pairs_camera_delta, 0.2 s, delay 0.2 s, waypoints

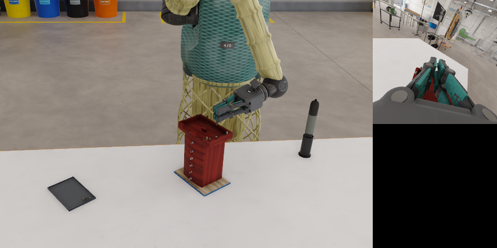R 106 -36 1276, -84 41 -36, -53 -51 67, 6. Base. Camera 854, 3 -87 -49

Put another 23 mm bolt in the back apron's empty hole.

position x=+30 y=+3 z=+25 rotation rx=-3.0 ry=-2.6 rz=+4.4 grip=-6 | base forward=+0 left=+0 turn_left=+0.0
